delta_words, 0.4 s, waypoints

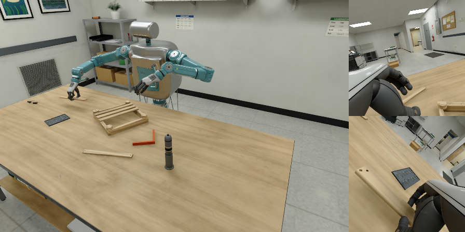R -801 695 1531, 4 100 -2, -43 0 -90, 13, tips 17 28 106, 17 67 107, 7 45 63. L -219 493 1184, -59 81 2, 41 28 87, 36, tips 15 -22 124, 24 -73 125, 7 -73 125. Base. Camera 761, -1 49 87, 100 2 0

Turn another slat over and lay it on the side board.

R right 61 up 48 near 32 tipnear 6 cw 8 tipright 14 close 13t501507498i501493498m500500500 L left 44 down 4 away 46 tipaway 23 ccw 8 tipleft 12 open 4t500503500i500498500m500499501
